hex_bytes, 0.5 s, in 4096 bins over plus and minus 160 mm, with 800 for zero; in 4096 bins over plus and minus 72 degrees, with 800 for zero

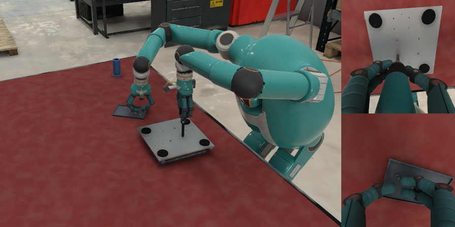R -121 891 1499, -6 100 6, -98 -5 -17, 8, tips 0 -13 129, 12 12 130, -12 12 130. L 65 753 1257, 1 100 0, -32 0 95, 22, tips 0 20 145, 12 -19 146, -12 -20 146. Base. Camera 913, 1 52 86, 100 -2 0

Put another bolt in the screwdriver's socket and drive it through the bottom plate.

800800800800800800EF68008008008008008008008008008007FD839800800800F1C800800800800800800800800800800800800
